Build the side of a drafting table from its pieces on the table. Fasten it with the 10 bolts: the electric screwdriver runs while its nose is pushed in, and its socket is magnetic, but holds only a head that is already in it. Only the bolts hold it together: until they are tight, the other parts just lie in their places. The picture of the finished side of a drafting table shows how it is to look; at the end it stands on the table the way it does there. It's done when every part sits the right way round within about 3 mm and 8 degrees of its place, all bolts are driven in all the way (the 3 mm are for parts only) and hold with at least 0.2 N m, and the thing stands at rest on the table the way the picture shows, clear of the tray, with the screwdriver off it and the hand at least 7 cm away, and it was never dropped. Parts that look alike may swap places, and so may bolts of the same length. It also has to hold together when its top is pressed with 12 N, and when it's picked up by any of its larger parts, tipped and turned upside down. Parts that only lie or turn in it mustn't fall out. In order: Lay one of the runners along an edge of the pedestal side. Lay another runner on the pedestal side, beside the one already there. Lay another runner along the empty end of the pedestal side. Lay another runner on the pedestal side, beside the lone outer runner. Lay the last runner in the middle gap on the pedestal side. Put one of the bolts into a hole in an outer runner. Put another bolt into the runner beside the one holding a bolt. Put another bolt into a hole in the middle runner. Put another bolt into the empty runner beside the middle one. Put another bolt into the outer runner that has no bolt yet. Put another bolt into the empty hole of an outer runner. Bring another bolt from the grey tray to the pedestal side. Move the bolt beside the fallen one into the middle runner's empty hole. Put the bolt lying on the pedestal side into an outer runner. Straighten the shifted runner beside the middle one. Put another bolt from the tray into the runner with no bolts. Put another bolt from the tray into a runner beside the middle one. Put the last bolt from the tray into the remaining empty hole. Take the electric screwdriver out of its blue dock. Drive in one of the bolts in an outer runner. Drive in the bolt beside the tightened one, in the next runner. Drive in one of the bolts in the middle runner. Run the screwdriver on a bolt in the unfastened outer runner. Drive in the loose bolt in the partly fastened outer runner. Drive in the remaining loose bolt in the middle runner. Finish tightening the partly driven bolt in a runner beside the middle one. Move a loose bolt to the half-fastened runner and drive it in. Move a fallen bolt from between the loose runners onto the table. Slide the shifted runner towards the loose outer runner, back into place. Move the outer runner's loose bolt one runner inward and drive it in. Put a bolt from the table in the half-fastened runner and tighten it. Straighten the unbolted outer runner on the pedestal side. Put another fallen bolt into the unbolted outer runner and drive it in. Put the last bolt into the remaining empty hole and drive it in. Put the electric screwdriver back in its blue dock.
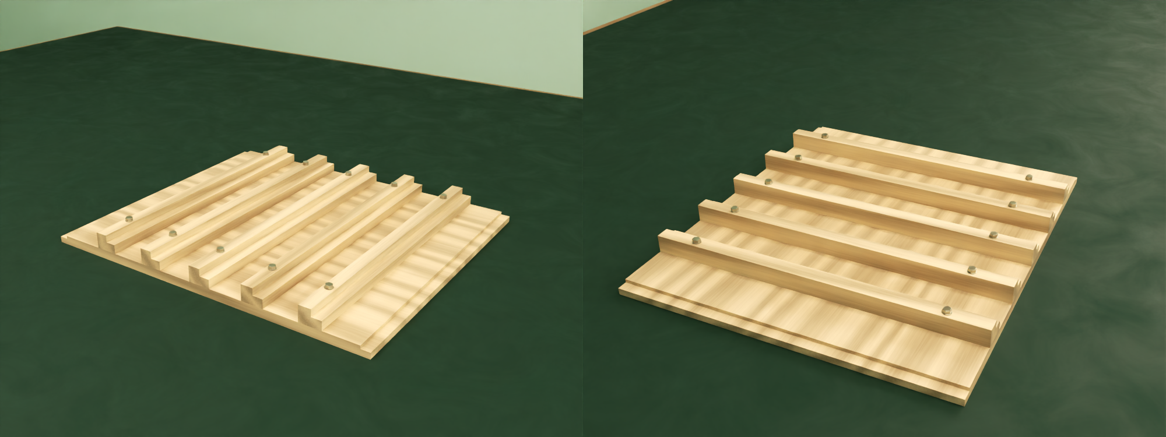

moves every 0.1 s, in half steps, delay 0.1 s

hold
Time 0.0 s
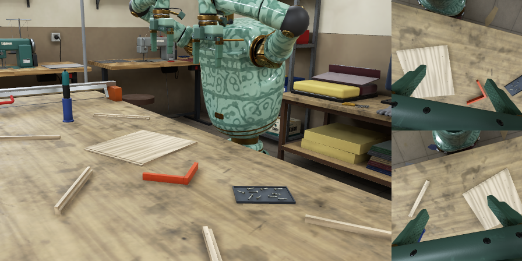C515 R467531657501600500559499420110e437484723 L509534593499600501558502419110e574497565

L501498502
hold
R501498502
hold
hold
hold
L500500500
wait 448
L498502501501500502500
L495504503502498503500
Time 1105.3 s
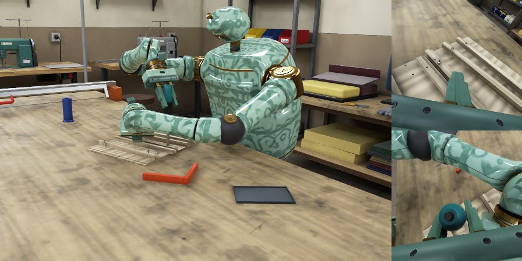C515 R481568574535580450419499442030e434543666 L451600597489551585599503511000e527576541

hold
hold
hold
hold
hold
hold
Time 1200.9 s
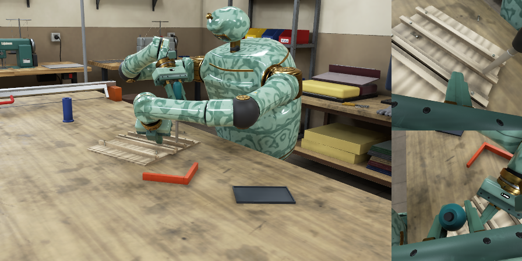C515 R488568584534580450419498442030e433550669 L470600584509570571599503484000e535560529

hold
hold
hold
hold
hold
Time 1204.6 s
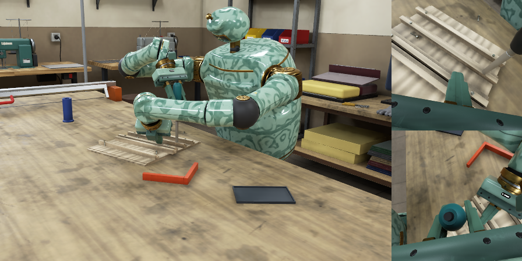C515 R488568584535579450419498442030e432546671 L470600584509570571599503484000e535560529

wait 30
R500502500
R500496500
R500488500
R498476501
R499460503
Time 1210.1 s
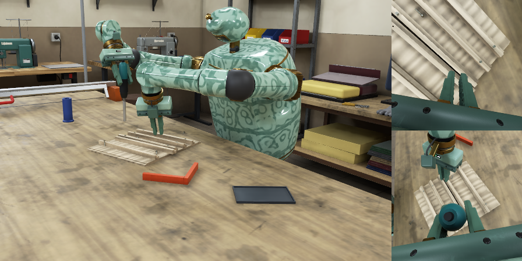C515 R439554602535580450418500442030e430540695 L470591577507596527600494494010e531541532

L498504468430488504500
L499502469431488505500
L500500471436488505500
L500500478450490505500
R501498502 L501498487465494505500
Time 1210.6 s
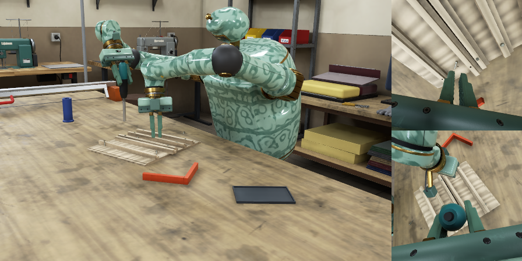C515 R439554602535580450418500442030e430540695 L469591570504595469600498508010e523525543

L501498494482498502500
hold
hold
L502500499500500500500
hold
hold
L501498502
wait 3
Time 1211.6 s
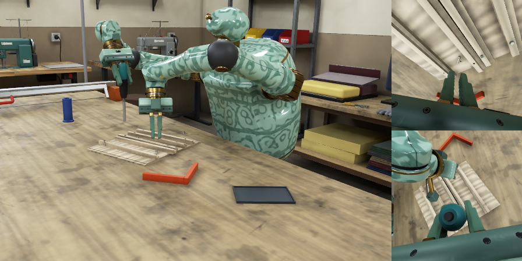C515 R439554602535580450418500442030e430540695 L469591569504591458600501510010e521522548

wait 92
L501504502503500501500
L503510501508502502500
L503518501517502503500
L502526499524502503500
L502530499526502502500
L502528499521504503500
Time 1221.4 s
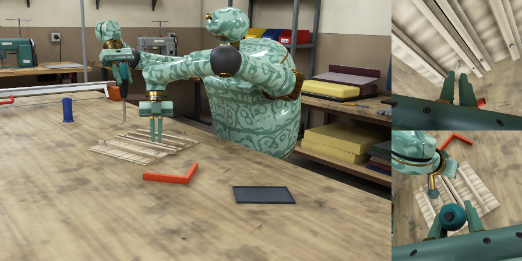C515 R439554602535580450418500442030e430540695 L469595568502595468600501509010e523527543

L503520501514502503500
L503514501
L501514502503500501500
L500514500
L502512499
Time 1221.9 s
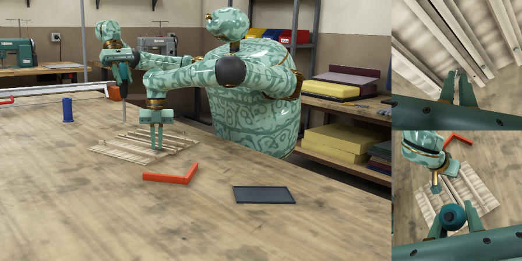C515 R439554602535580450418500442030e430540695 L470601568500598479600501507010e525533538

L503510501
L501508502
L501504502
hold
L501502502500500500497
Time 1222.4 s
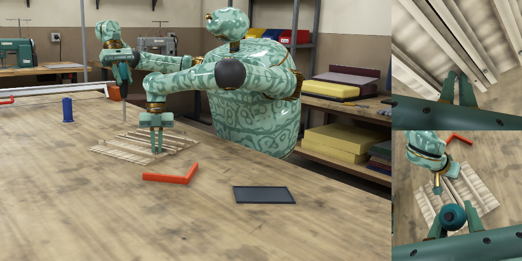C515 R439554602535580450418500442030e430540695 L470604568500598479600501508010e525534538

hold
L501502502500500500497
hold
hold
L502502499500500500505
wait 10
L501498502
L501494502
L503484501
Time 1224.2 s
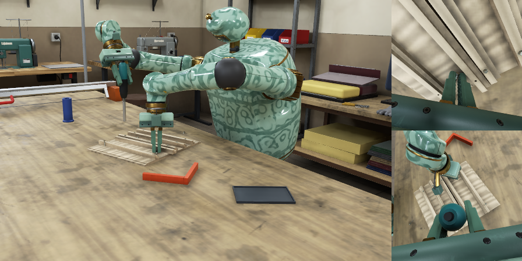C515 R439554602535580450418500442030e430540695 L470604568500598480600501508006e525534538

L503474501
L509470499
L520470494
L537476487
L554486483
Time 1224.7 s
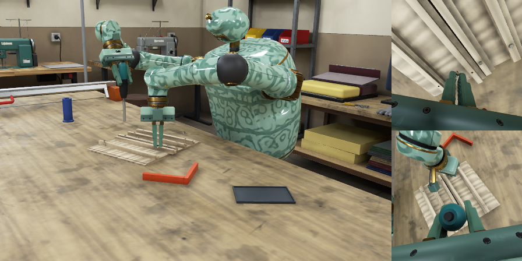C515 R439554602535580450418500442030e430540695 L471598567500598479600502508006e527530537

L564494481e548500463
L569502480
L566510480
L560516481
L547522488
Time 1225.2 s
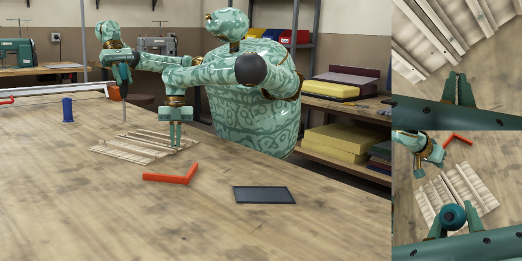C515 R439554602535580450418500442030e430540695 L487597562500598479600502507006e540530528

L533528492
L519526497
L511520498
L506514498
L504512499
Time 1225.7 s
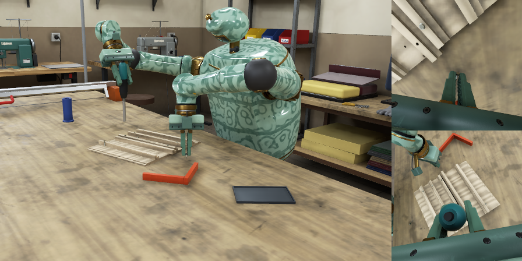C515 R439554602535580450418500442030e430540695 L495603560500598479600501508006e545533524

L503508501
L501504502
hold
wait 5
L500500500500500500490
hold
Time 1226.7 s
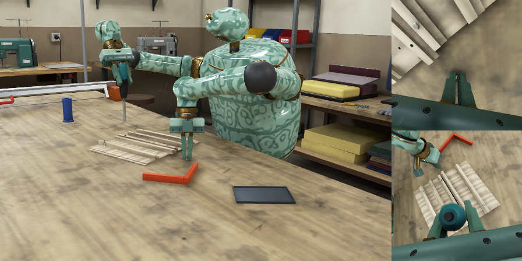C515 R439554602535580450418500442030e430540695 L495606560500598480600501508006e545534524

L500500500500500500505
hold
L500500500500500500515
L500500500500500500504
L501500502498500501506
hold
L500500500
hold
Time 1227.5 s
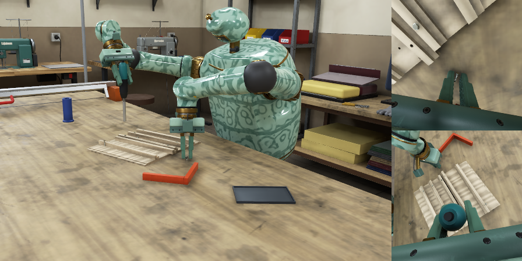C515 R439554602535580450418500442030e430540695 L495606560500598479600501508012e545534524

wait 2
L501496502
L501492502
L501482502
L503472501
L503462501
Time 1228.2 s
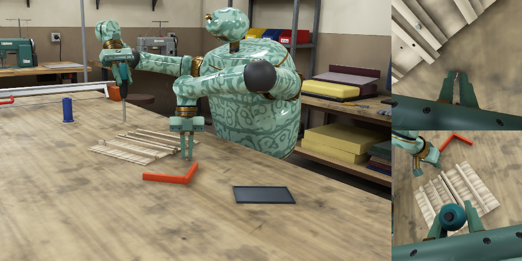C515 R439554602535580450418500442030e430540695 L495604560500598479600502508012e545533524

L501452502
L501452502
L501460502
L501474502
hold
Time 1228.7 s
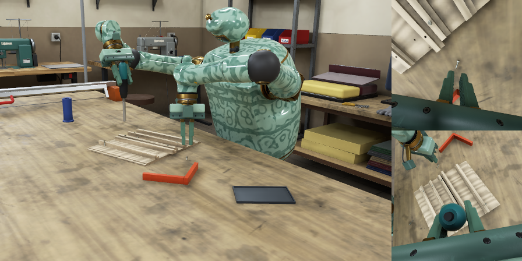C515 R439554602535580450418500442030e430540695 L495593560500598479600502508012e547527525

hold
hold
hold
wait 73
B500495500
B500483500
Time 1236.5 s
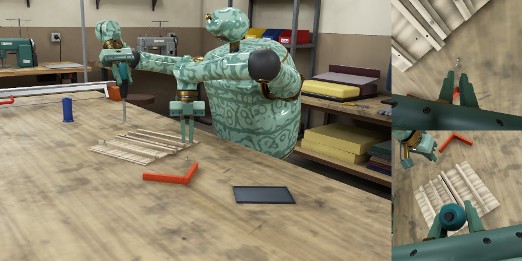C515 R439554602535580450418500442030e430540695 L495592560500598479600501508012e547526525

L499498503 B499468500
B499456499
B499452499
B500456500
B500466500
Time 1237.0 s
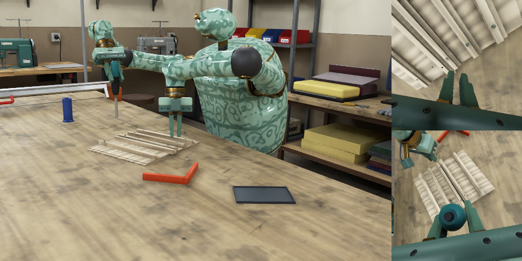C515 R428554618535579450418500442030e420540709 L483592577500598479600501507012e537526539

B500481500
hold
hold
hold
hold
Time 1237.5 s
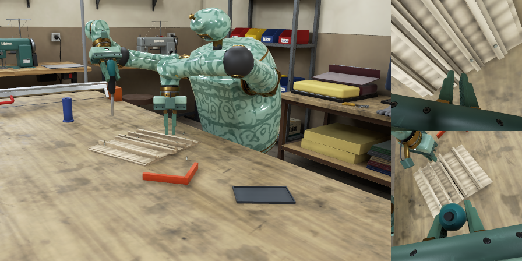C515 R424554623535580451418500442030e415540716 L480592582500598479600501507012e532526547

hold
hold
hold
hold
hold
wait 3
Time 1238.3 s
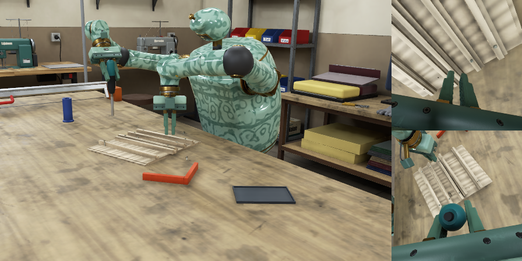C515 R424554623535580450418500442030e415540717 L480592582500598479600501507012e532526547

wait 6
R501498504 L498498501500498500500
R495498511 L491498504501492502500
R487496521 L480498509505482504504
R479496533 L463498513506470506500
R475498541 L446496517508458509500
R471498543 L430494521511446509500
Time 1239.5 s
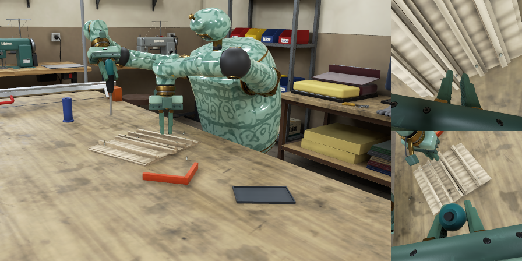C515 R421554627535580450418500442030e415540720 L475592583501598482598503520016e529528548

R475498538 L422496524514438510500
R483496528 L419496523514436510500
R490496517 L424494522513440508500
L436494519511448505500
L451496513508460504500
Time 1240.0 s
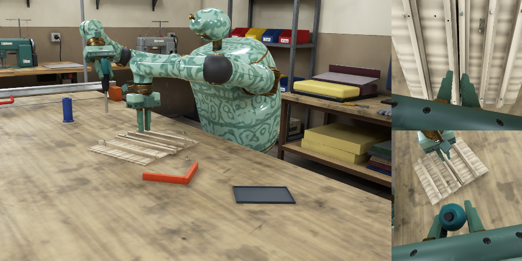C515 R416554636535580450418500442030e416540726 L456591589500600494573504568016e516533555

R503498501 L468498510505474504500
L483498507504484502500
L494498502
hold
hold
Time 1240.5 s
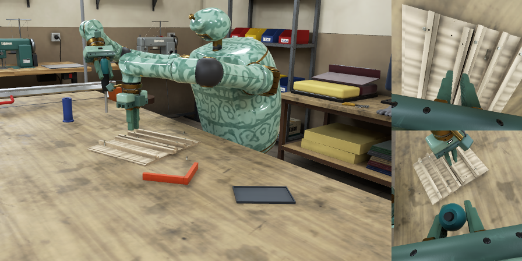C515 R416554636535580450418500442030e416540726 L448591591500600499556501583016e511536558

hold
L501498502
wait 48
L503504501
L503512501500500500503
L501522502
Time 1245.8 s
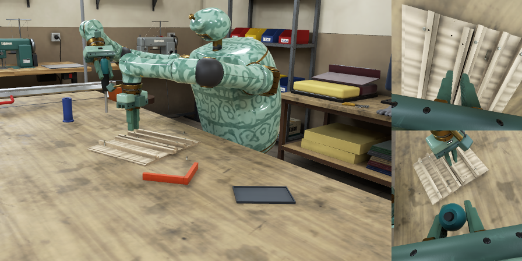C515 R416554636535580450418500442030e416540726 L448591591500600499556501583016e511536558

L501528502499500503496
L501526502
R501496502 L502520499500500500500
L502516499
L501512502
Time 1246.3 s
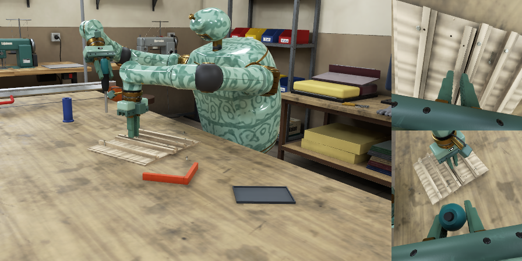C515 R415554636535580450418500442030e416540726 L448598591499600499556502583014e511540558

L501508502
L501504502
hold
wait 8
L502500499
L502502499
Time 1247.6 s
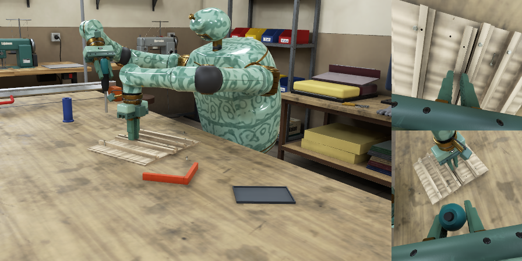C515 R415554636535580450418500442030e416540727 L448600591499600499556502583014e510541558

hold
L501502502
L501504502
L503506501
L502504499
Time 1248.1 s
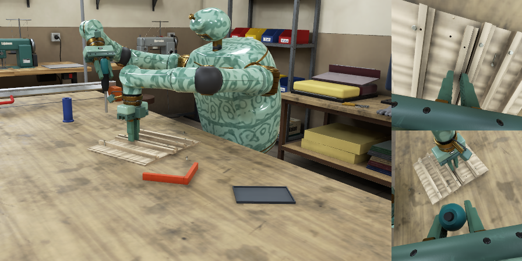C515 R415554636535580450418500442030e416540727 L448601591499600499556502583014e510542558

L502504499
hold
L501502502
hold
L501500502
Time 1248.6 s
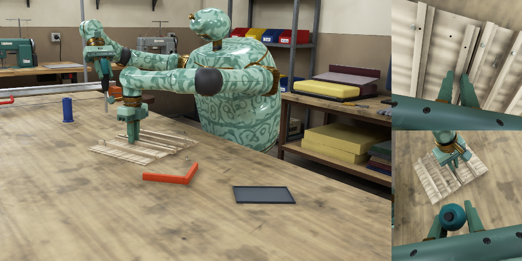C515 R415554636535580450418500442030e416540727 L448602591499600499556501583014e511542557

hold
hold
hold
hold
hold
hold
L503498501500500500486
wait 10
L501496502
L501492502
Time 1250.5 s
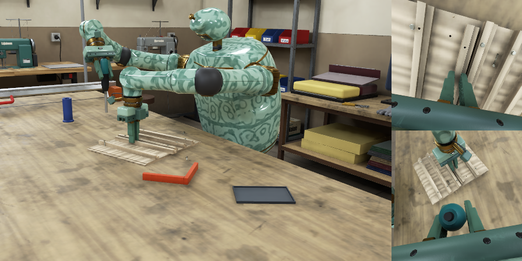C515 R415554636535580450418500442030e416540727 L448602591500600499556501583010e510543557

L500488500
L499488498
L495490496
L491494494
L489496491
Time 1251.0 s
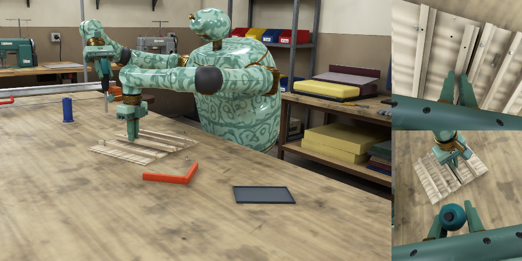C515 R415554636535580450418500442030e416540727 L448600591500600499556501583010e510541558

L488498489
L485498488498502501500
L486500490
L487500492
L491500494
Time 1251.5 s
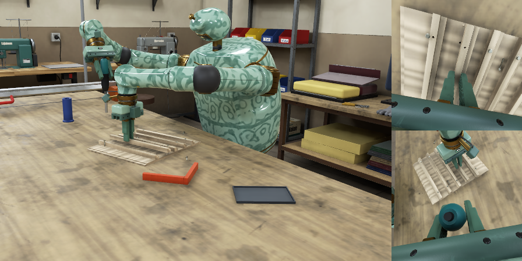C515 R415554636535580450418500442030e416540727 L444600588499600498557502582010e509541559

L498502497
hold
hold
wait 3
L500498500
hold
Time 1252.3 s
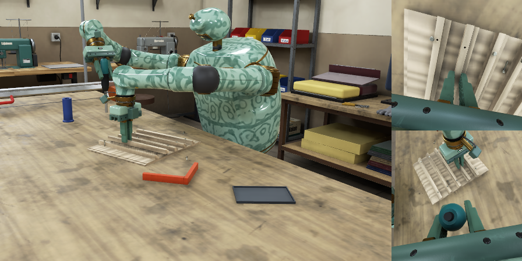C515 R415554636535580450418500442030e416540727 L443601587499600498557502582010e508541560

L501498502
hold
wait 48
L503502501
L503504501
L501504502
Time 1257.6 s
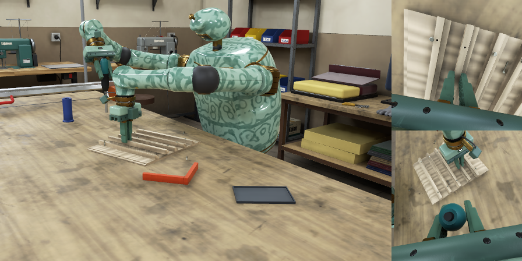C515 R415554636535580450418500442030e416540727 L443601587499600498557502582010e508542560

L501504502
L501504502
hold
L503504501
hold
L503506501
L503508501
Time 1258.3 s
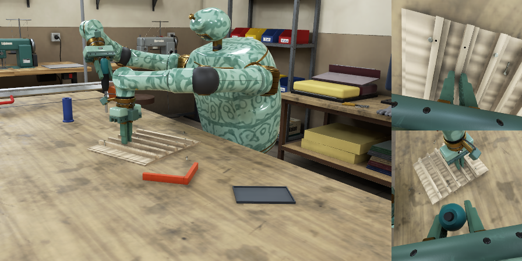C515 R415554636535580450418500442030e416540727 L443602587499600498557502582010e508542560

hold
hold
hold
L503508501
hold
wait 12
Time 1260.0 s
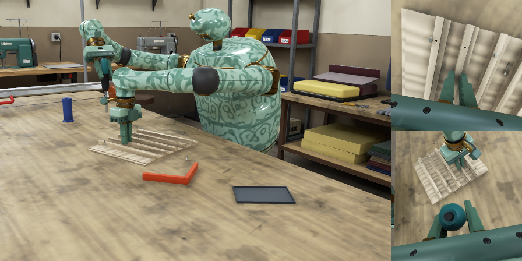C515 R416554636535580450418500442030e416540727 L443602587499600498557502582010e508542560

hold
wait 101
L503506501500500500514
L503506501500500500504
L501504502
L501502502499500498495
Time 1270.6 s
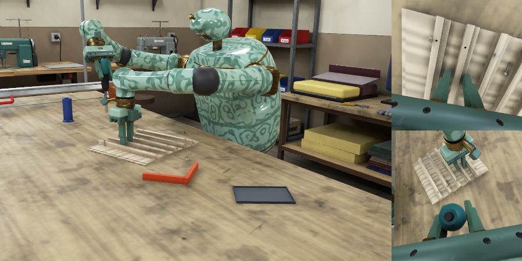C515 R416554636535580450418500442030e416540727 L443602587499600498557502582015e508543560

L500500500
L502492499500500500500
L500480500500502500500
L497472499500514500500
L490472499500528500500
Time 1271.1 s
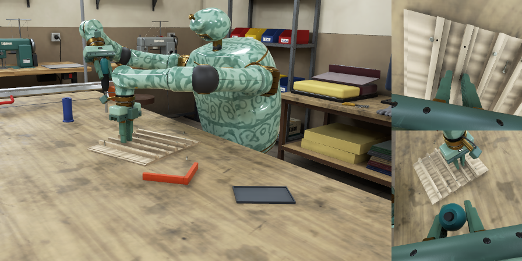C515 R415554636535580450418500442030e416540727 L442600587500600498559502581019e508541560

L483480497501544502500
L479488497501558502497
L476492497500568500507
L476494497500570500506
L474496498500570500500
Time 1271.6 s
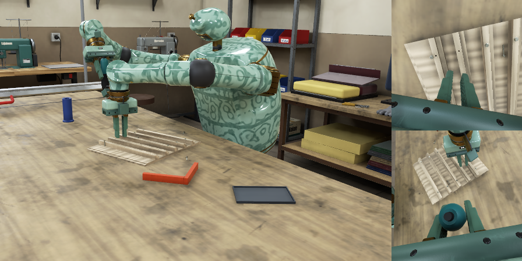C515 R415554636535580450418500442030e416540727 L437596586499600499590501544016e505537564

L476494497500570500514
L476494497500570500500
L476494497501570502500
L475496495501570502486
L476494497500570500500
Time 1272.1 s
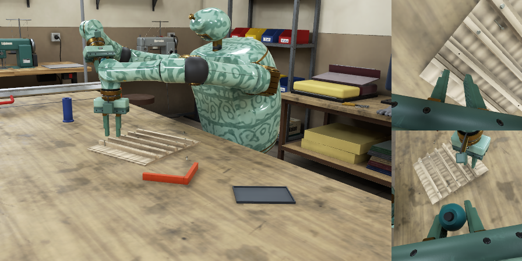C515 R415554636535580450418500442030e416540727 L429595585498600501598502482027e501536570

L476494497498568501500
L476494497498564501500
L482496498501552502500
L489496498500536500500
L494498499500520500500
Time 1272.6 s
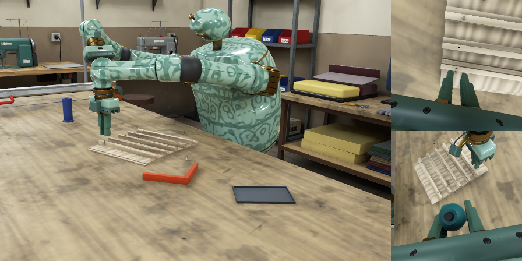C515 R415554636535580450418500442030e416540727 L422594585499600502575502433014e496536577

hold
hold
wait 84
L503502501
L503508501
L501514502
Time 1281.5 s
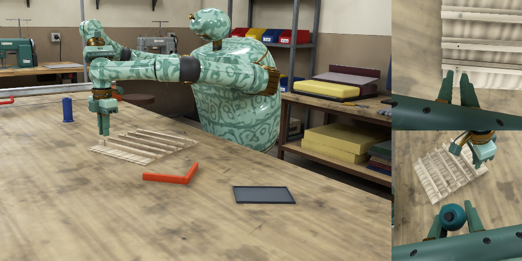C515 R415554636535580450418500442030e416540727 L422595585499600502571502429014e495537578

L501518502
L501516502
L503514501
L503510501
L503506501
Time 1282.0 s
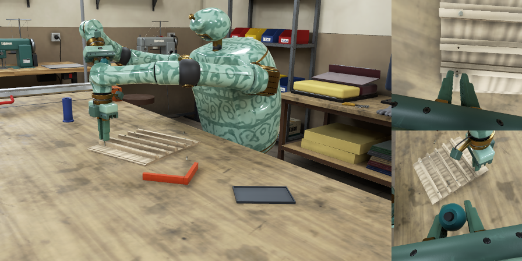C515 R415554636535580450418500442030e416540727 L422599585499600502571502429014e495539578

L501502502
L501500502
L501500502
hold
hold
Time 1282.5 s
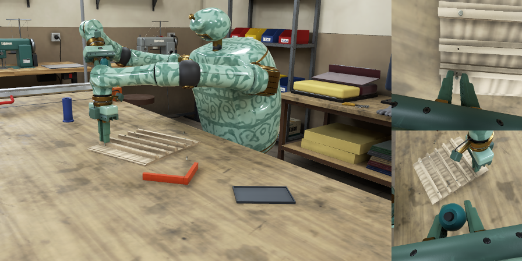C515 R415554636535580450418500442030e416540727 L422600585499600502571502429014e495540578

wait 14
L502498499
hold
hold
L500498500498500501496
hold
L501498502500500500496
L503498501500500500497
hold
